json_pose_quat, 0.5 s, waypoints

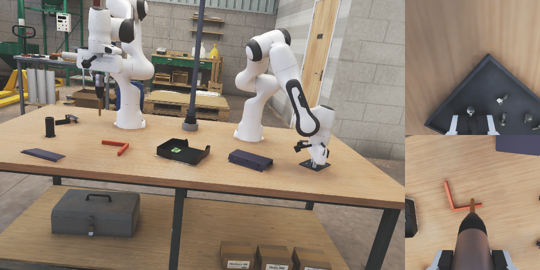R 499 -390 329, 0 0 -100, -24 -97 0, 37. L 434 625 18, 0 0 -100, -99 10 0, 8. Camera 1781 46 527, -95 2 -30, -1 99 10
{"right": {"position": [0.499, -0.390, 0.329], "rotation": [0.001, 0.993, -0.119, 0.001], "gripper": 0.037}, "left": {"position": [0.434, 0.625, 0.018], "rotation": [0.001, 0.671, -0.742, 0.001], "gripper": 0.008}}

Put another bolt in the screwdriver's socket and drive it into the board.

{"right": {"position": [0.499, -0.390, 0.330], "gripper": 0.027}, "left": {"position": [0.435, 0.626, 0.015], "gripper": 0.005}}
